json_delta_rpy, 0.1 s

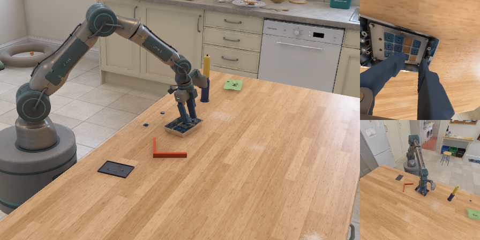R 499 461 52, 18 18 -97, 18 96 21, 35. Base. Camera 1196 -1203 914, -37 82 -44, 90 43 3

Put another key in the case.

{"arm": {"position": {"x": -0.1, "y": 0.7, "z": 1.0}, "grip": 0.39}}
